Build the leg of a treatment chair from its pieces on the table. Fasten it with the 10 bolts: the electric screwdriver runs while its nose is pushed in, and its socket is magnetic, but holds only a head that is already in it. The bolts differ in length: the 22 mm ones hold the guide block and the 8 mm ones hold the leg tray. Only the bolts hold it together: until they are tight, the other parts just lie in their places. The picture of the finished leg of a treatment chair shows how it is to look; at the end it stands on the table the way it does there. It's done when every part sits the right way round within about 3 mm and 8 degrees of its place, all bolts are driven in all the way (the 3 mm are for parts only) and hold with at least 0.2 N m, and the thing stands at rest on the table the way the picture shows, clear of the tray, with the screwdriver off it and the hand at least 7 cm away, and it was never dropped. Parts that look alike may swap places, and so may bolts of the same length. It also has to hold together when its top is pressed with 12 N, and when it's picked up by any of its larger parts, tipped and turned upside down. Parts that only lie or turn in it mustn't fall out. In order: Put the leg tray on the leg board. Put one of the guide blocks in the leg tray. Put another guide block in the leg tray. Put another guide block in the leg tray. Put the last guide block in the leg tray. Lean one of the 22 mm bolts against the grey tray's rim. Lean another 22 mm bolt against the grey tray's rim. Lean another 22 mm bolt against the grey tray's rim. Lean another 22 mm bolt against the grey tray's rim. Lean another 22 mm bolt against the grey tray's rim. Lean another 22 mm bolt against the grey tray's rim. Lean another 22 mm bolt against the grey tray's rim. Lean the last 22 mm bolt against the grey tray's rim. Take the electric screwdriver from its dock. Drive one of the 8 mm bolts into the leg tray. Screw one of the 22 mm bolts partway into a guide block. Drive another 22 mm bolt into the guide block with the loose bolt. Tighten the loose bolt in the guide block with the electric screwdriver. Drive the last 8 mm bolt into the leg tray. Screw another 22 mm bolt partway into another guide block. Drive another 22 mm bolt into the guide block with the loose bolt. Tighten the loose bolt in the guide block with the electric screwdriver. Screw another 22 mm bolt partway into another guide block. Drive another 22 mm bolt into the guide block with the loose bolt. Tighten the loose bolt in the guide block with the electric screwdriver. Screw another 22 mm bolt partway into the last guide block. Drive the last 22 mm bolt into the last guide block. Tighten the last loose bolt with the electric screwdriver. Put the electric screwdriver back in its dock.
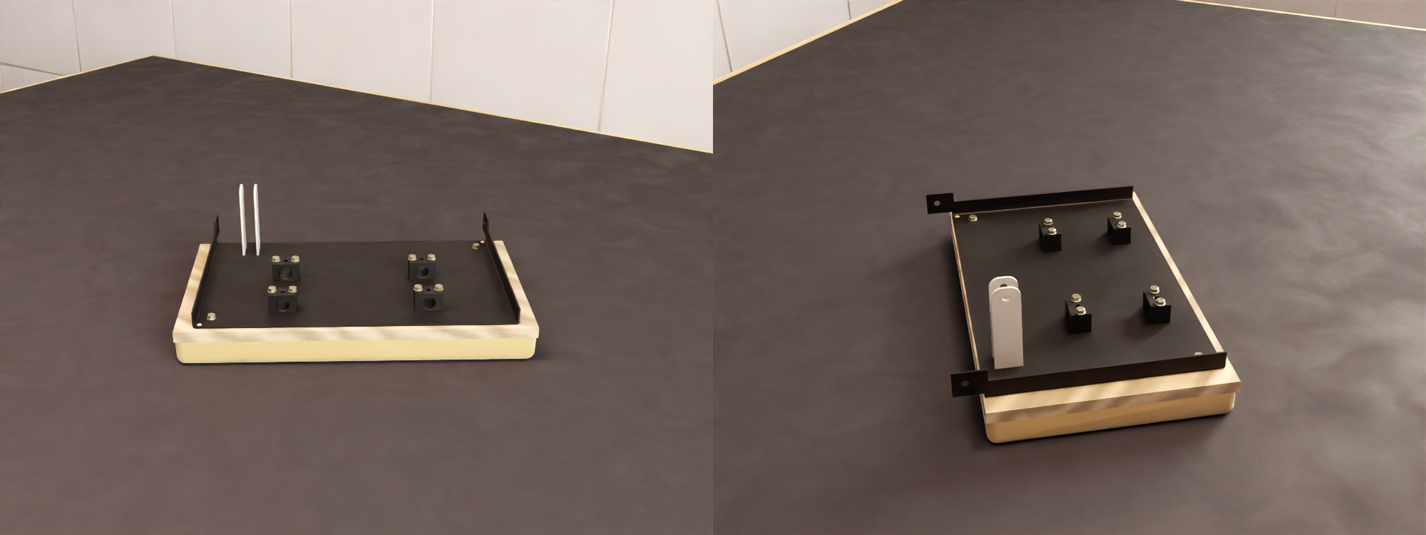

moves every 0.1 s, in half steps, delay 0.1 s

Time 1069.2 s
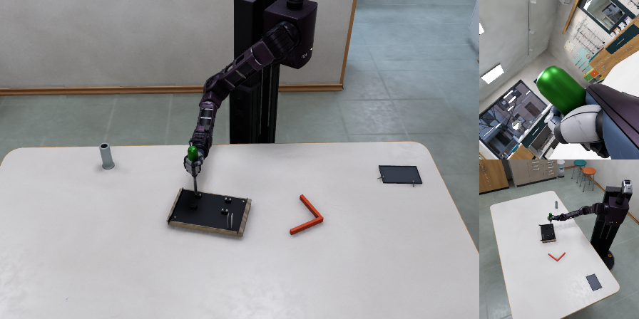C541 R472784556551488415414486450000t530554586i517531558m505529557r493526554l482525552e481776669

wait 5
Rr498510493
hold
Rm499511493l500508488
hold
R503500501
R503504501
R504508500
R504510500
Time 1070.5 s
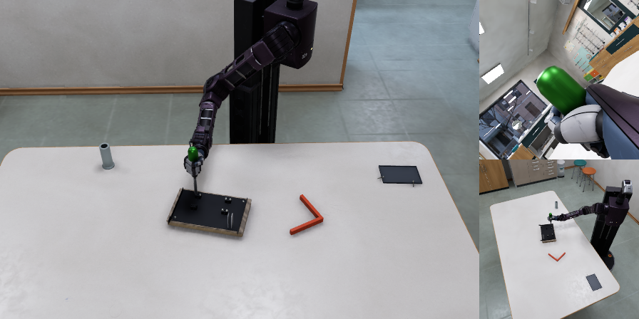C541 R473785556551488415414485450000t530554586i517531558m504530558r492526554l482526552e481776668

hold
R504506499
R504506499r499510492
hold
Ri501508488
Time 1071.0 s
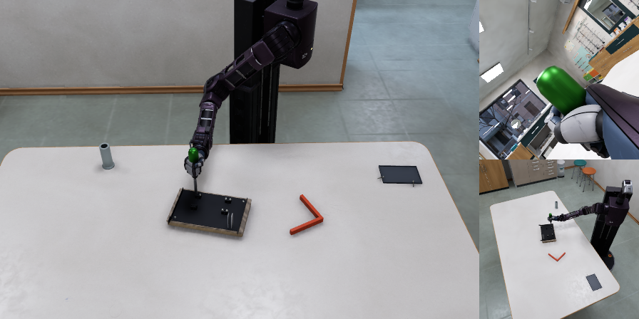C541 R473786556551489415414485450000t530554586i517531558m504530558r492526554l482526552e481776668

R502506499
hold
Rm500510492
R504504499r499510493
R504506499
